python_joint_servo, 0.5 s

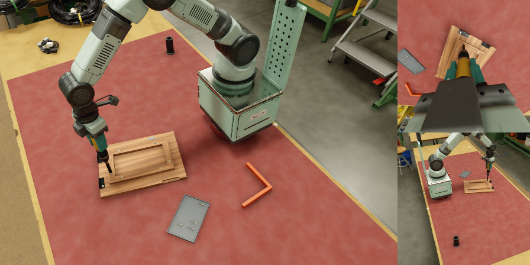R joints 2 42 5 93 -4 45 -16, 531 -13 967, 2 1 -100, 36 -93 0, 32. Camera 552 655 1690, -33 -57 -76, -86 51 -1
arm.servo_j([0.036, 0.726, 0.093, 1.620, -0.072, 0.788, -0.280])
arm.gripper.move(0.032)

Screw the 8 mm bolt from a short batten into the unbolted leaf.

arm.servo_j([0.130, 0.719, 0.097, 1.568, -0.069, 0.848, -0.376])
arm.gripper.move(0.000)
